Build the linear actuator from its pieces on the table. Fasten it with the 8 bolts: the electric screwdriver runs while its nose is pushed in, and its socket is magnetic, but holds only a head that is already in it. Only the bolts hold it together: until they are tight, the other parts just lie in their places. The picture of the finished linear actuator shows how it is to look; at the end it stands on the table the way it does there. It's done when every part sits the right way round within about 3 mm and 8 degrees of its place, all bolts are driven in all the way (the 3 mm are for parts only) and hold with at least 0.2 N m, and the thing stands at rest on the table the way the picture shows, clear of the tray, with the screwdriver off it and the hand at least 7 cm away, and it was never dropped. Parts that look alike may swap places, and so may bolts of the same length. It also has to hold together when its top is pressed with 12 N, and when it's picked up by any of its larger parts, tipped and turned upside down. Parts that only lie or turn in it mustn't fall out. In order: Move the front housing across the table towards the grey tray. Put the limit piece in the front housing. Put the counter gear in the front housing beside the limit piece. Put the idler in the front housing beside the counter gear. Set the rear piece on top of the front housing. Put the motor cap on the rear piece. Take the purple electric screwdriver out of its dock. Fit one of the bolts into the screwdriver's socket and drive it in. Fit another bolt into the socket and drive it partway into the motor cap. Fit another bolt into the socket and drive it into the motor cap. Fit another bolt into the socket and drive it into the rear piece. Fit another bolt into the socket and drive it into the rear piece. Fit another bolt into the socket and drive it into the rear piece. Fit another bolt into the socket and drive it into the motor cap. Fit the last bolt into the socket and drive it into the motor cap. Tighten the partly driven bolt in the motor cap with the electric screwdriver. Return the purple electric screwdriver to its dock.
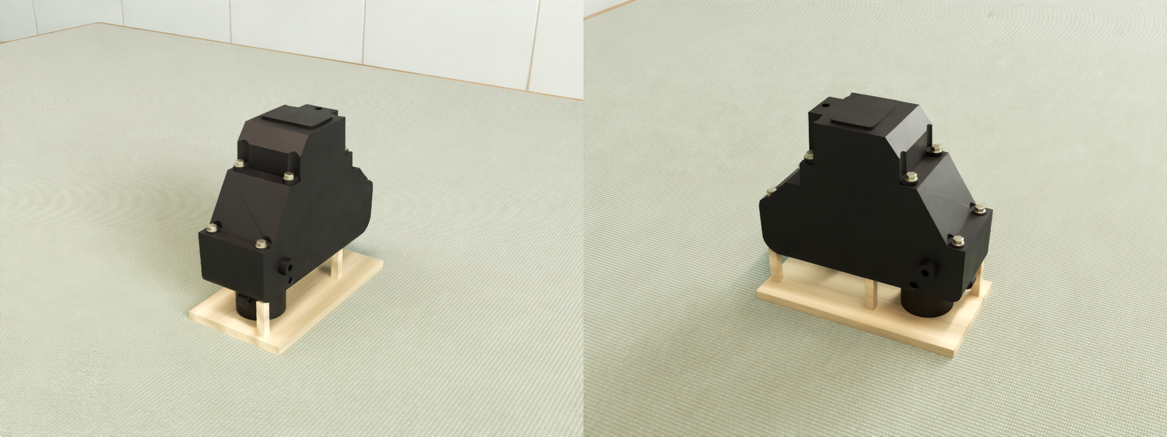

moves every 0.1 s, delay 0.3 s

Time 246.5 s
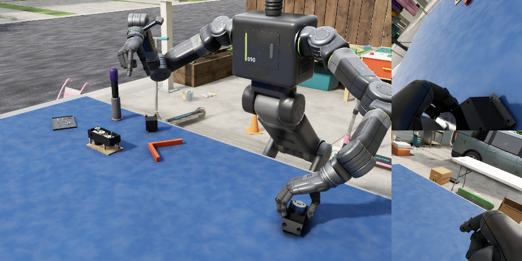C521 R447586613524591466454480413072t515488623i515606624m506543574r490540566l479539559e457604704 L562652489485599494591512461044t515483624i521425625m504425625r487425622l472429609e630591543

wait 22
Lt501470492
hold
hold
hold
L500496501
L500492501
L500484501
L498473501e506487498
L490467507500496500500m501509498
L476470517501489500500
L465478526502483499500
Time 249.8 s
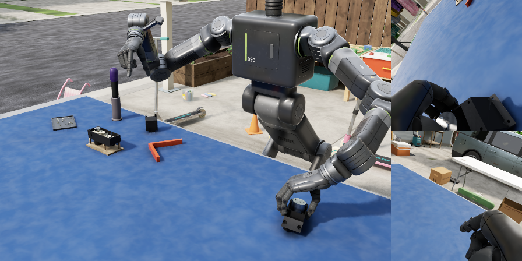C521 R447586612524591466454480413072t515488623i515606624m506543574r490540566l479539559e457604704 L562649489485599495591512461044t515483624i521425625m504425625r487425622l472429609e631590543

L459483530503480499500
L457485531503480499500
L457486531502479499500e496492496
L457486532502479499500
